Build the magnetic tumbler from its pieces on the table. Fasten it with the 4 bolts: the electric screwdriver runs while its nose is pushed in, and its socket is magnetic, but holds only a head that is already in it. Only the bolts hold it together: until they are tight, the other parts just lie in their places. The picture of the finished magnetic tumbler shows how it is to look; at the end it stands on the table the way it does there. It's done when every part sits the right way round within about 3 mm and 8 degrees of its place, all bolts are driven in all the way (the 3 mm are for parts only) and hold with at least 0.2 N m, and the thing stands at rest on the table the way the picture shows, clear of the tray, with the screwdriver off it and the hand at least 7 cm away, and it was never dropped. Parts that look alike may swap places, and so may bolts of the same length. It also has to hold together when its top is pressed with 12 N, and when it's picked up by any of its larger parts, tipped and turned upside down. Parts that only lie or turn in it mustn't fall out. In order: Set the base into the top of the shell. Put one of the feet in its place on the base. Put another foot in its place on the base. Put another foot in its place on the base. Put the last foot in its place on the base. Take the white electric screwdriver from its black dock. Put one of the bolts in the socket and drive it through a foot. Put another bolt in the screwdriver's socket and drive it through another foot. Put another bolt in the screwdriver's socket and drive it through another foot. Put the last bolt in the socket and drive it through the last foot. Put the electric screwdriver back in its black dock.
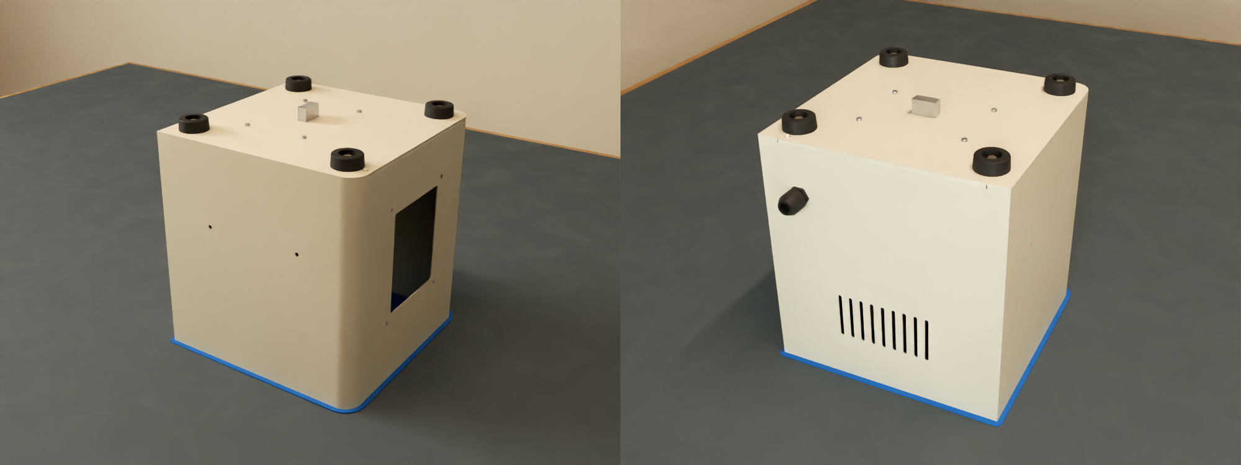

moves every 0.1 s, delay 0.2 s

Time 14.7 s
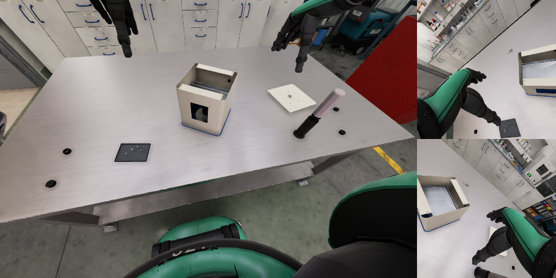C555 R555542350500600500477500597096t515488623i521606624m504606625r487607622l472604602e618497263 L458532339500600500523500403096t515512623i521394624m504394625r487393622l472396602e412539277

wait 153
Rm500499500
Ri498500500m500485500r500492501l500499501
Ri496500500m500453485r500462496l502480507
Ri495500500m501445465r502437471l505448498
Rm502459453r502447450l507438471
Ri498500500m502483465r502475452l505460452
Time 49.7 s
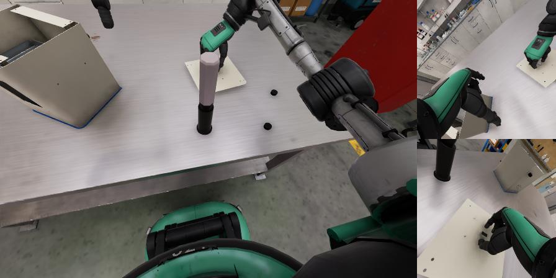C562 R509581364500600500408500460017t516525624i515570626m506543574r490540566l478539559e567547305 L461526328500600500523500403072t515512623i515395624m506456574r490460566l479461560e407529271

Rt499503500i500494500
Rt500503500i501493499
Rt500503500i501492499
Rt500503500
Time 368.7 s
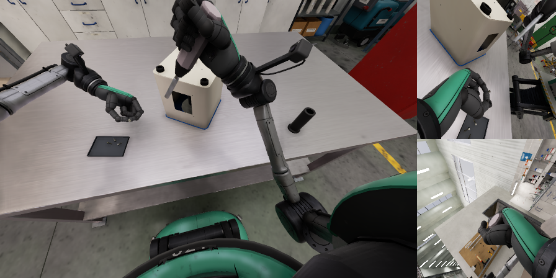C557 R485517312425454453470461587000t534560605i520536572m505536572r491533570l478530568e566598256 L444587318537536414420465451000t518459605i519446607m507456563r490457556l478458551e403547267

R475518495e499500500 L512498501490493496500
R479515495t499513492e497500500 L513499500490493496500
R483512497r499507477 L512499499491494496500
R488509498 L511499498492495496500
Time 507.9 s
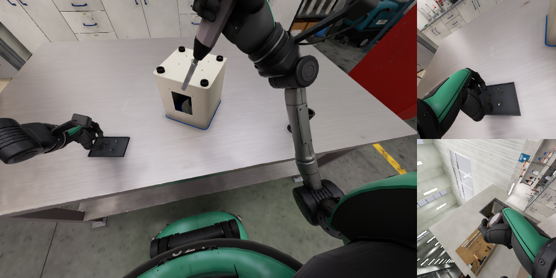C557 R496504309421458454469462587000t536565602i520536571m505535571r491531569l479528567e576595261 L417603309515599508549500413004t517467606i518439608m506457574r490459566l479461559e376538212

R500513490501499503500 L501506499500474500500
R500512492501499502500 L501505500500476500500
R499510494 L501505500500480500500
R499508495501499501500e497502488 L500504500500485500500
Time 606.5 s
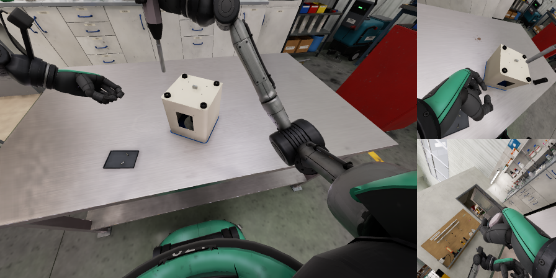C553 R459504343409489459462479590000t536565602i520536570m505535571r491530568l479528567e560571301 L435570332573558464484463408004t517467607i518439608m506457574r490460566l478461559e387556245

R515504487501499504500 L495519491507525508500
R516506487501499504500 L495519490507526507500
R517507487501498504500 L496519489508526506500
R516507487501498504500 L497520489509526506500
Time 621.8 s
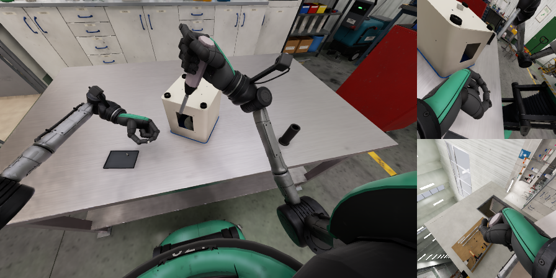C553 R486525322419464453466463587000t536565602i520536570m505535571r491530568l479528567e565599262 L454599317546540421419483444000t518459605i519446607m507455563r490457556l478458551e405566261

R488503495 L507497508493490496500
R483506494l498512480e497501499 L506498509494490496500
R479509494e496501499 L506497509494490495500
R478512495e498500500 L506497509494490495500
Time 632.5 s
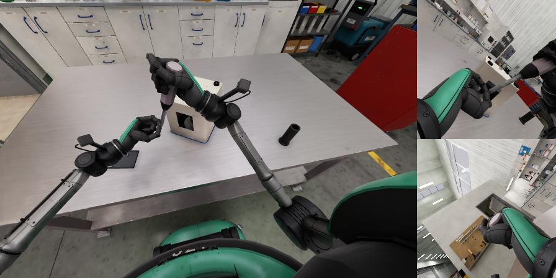C553 R469536318419465453466463586000t536565602i520536570m505535571r491530568l479528567e563600261 L465590328595513528526514405000t518459606i519447607m507455563r490457556l478458551e402586210

L501499499506486499500
L501499498506486499500
L501499498505487499500
L500500499503492499500
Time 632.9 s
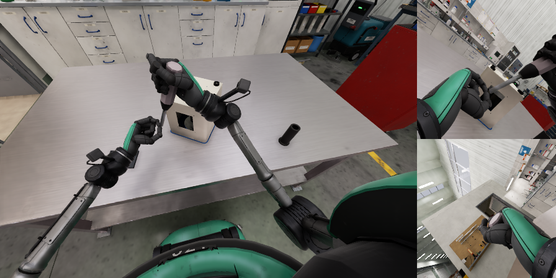C553 R469536318419465453466463586000t536565602i520536570m505535570r491530568l479528567e563600261 L465590329587508548545522414000t518459606i519447607m507455563r490457556l478458551e416594202

L500500500500498500500
L500500501497506500500
L500500501496512500500
L500500500495514501500e460481519
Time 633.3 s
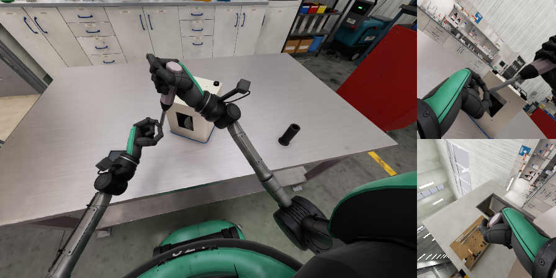C553 R469536318419464453466463587000t536565602i520536570m505535570r491530568l479528567e563600261 L464589329583507555552524418000t518459606i519447607m507455563r490457556l478458551e418595201

Ri502506482 L500500500494514501500
L499500500494515501500
L499499500494515501500
L500499501494514501500
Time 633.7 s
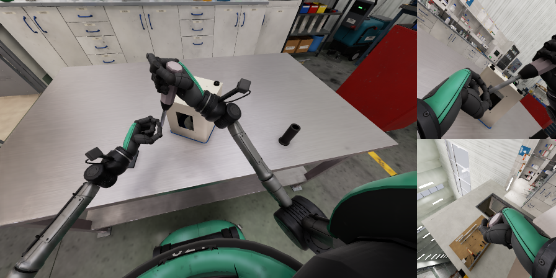C553 R469536318419465453466463587000t536565602i520536570m505535570r491530568l479528567e564599261 L465589328592511537534518408000t518459606i519447607m507455563r490457556l478458551e404587209

L500500501494514501500
Rr499510481 L500500500494514501500
L500500501494514501500
Ri501506482 L500500501495514501500
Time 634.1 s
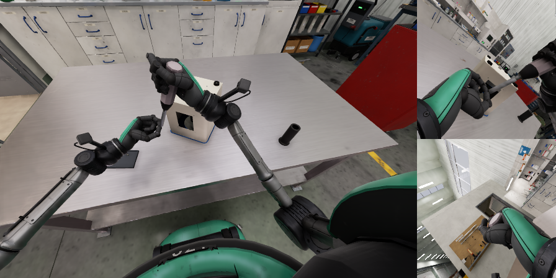C553 R469536318419465453466463587000t536565602i520536570m505535570r491530568l479528567e564599261 L465590328598514515514510401000t519459606i519447607m507455563r490457556l478458551e397582217

L500500501495515501500
L500500500494515501500e497491523
L500499501494514501500
L500499501495514501500
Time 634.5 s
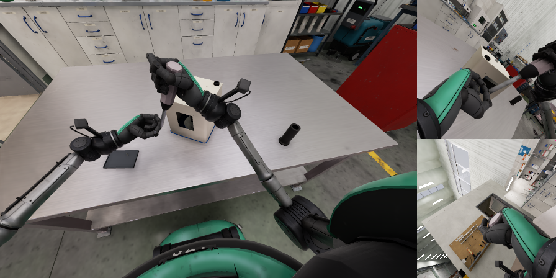C553 R469536318419465453466463587000t536565602i520536570m505535570r491530568l479528567e563599261 L465590327599515492492501400000t519459606i519447607m507455563r490457556l478458551e396579227

L501500501495514501500
L501500501494514501500
L500500501494514501500
L500500501495514501500
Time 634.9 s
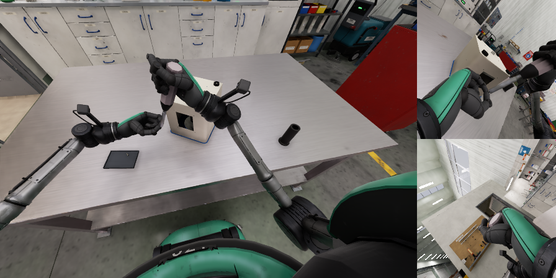C553 R469536318419465453466463587000t536565602i520536570m505535570r491530568l479528567e563600261 L465590327594514468469491405000t519459606i519447607m507455563r490457556l478458551e397577237

L500500500495513501500
L500499500497508501500
hold
hold
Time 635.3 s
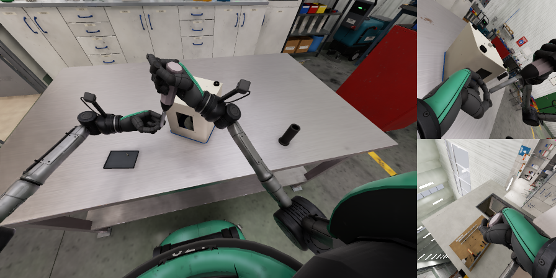C553 R469536318419464453466463587000t536565602i520536570m505535570r491530568l479528567e563600261 L464590327587512452454485413000t519459606i519447607m507455563r490457556l478458551e400575246

hold
Ri500506483
Lt499494496
Rr498510481
L501499499
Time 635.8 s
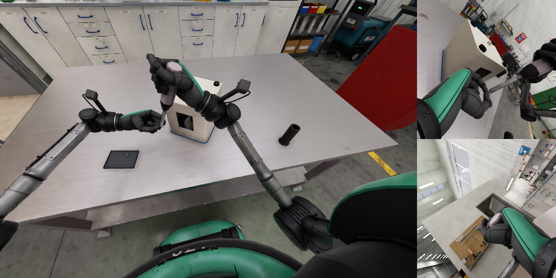C553 R469536318419464453466463587000t536565602i520536570m505535570r491530568l479528567e563600261 L464590327586512451453485413000t519459606i519447607m507455563r490457556l478458551e400575246

L501498499
hold
Lt501494497
Ri501506482 Li501506496
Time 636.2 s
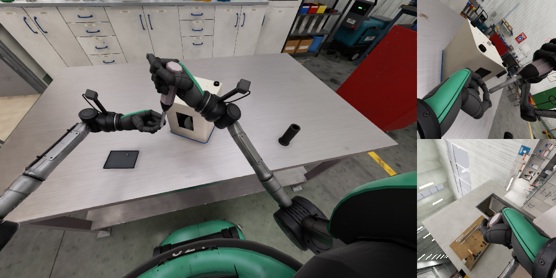C553 R469536318419464453466464587000t536565602i520536570m505535570r491530568l479528567e563600261 L464590327586512451453485413000t517459606i519447607m507455563r490457556l478458551e400575246

L500500500
L500501499
Rm500508485 L499501499
L499501500
L499501500
Rr499510481l499513480
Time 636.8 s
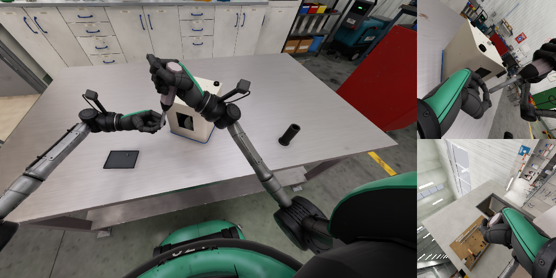C553 R469536318419464453466464587000t536565602i520536570m506535570r491530568l479528567e563600261 L464590327586512451453485413000t518459606i519447607m507455563r490457556l478458551e400575246

hold
hold
hold
Rt498507496
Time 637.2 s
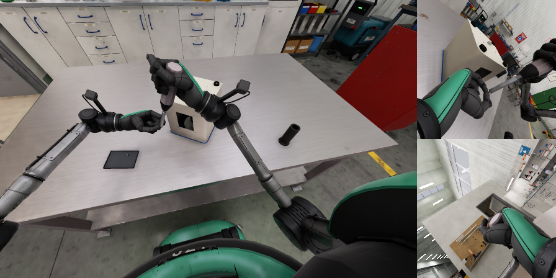C553 R469536318419464453466463587000t536565602i520536570m506535570r491530568l479528567e563600261 L464590327586512451453485413000t518459606i519447607m507455563r490457556l478458551e400575246

Rl498512480
hold
Lt500495497i501505497
Lt500496498i501504497
hold
Lt500497498i501503498
L500501500t499497498
Lm500501501r500501501l500501501
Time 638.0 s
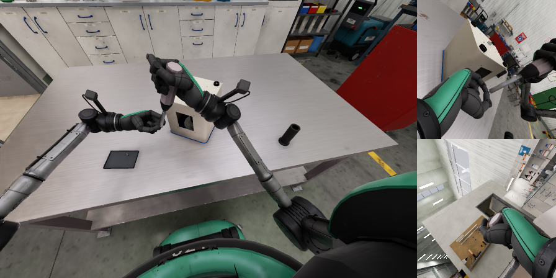C553 R469536318419464453466463587000t536565602i520536570m506535570r491530568l479528567e563600261 L464590327586512451453485413000t518459606i519446607m507455563r490457556l478458551e400575246

L500501500t499498498
L499502500t500498499m500501502
L499503499i500502498r500500501l501500501
L499503500i500502499
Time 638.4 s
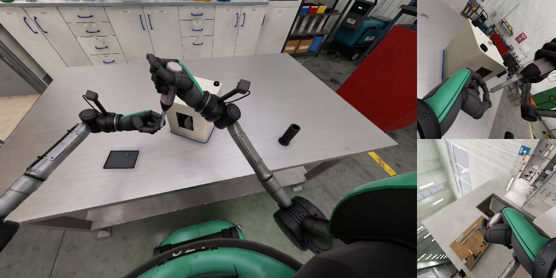C553 R469536318419464453466463587000t536565602i520536570m506535570r491530568l479528567e563600261 L464591327586512451453485413000t517460606i520447607m507456564r490458557l478459552e401575246

Ri502506483 L498503500
L498503500m500500501
L499503500i500501500
hold
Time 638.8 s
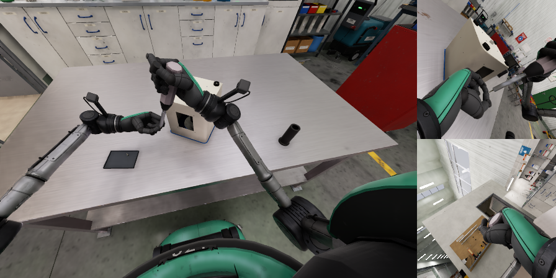C553 R469536318419464453466463587000t537565602i520536570m506535570r491530568l479528567e563600261 L463593327586512451453485413000t518458605i519448606m507456565r490458558l479459552e401576246

L500498499r500500501l500501501
Lt500498499
Ri501506482
hold
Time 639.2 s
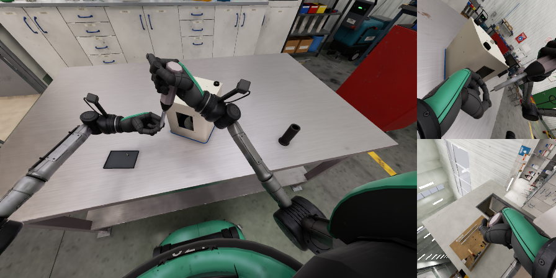C553 R469536318419464453466463587000t537565602i520536570m506535570r491530568l479528567e563600261 L463593327586512451453485413000t517458605i519448607m507456566r490458559l478460553e401576246

hold
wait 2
L502497500
Rt497508495 L504495499
L502497499
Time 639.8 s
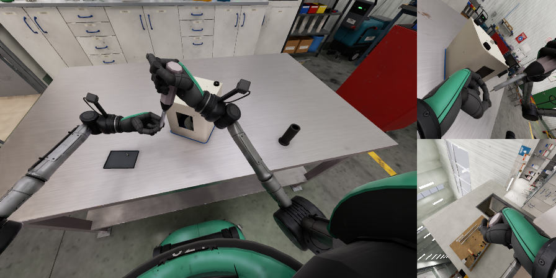C553 R469536318419464453466463587000t537565602i520536570m506535570r491530568l479528567e563600261 L463592327586512451453485413000t517458606i519448607m507456566r490458559l478460553e401576246

L500500500
L499502501
Ri500506483 L499503500
hold
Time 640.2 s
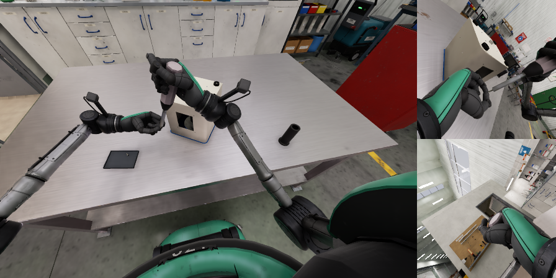C553 R469536318419465453466463587000t536565602i520536570m506535570r491530568l479528567e563600261 L463592327586512451453485413000t517458606i519448607m507456566r490458559l478460553e401576246

hold
hold
hold
Rt497507496
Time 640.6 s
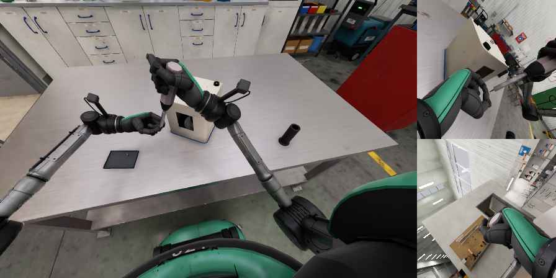C553 R469536318419464453466463587000t536565602i520536570m506535570r491530568l479528567e563600261 L463593327586512451453485413000t517458606i519448607m507456566r490458559l478460553e401576246

hold
Ri501506482
Rm499507485
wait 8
Rt498507495
hold
Rm500507485
Rl498513480
hold
